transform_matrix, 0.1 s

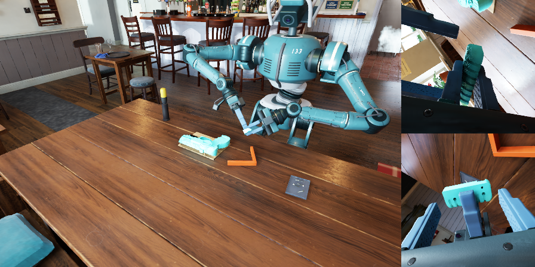R 438 -24 948, 29 68 -68, -75 -28 -60, 79. L 448 0 925, 59 -68 -43, 26 66 -70, 16. Base. Camera 1279 373 1443, -69 -52 -51, -59 80 -3
right matrix: 0.593 -0.750 0.293 0.438 -0.683 -0.276 0.676 -0.024 -0.426 -0.601 -0.676 0.948; gripper: 0.079
left matrix: -0.763 0.259 0.592 0.448 -0.305 0.662 -0.684 0.000 -0.569 -0.703 -0.426 0.925; gripper: 0.016
base: 0.000 0.000 0.000

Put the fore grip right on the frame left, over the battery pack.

right matrix: 0.592 -0.751 0.291 0.443 -0.679 -0.271 0.682 -0.013 -0.434 -0.601 -0.671 0.937
left matrix: -0.763 0.260 0.591 0.448 -0.305 0.662 -0.685 0.000 -0.569 -0.703 -0.426 0.925; gripper: 0.000
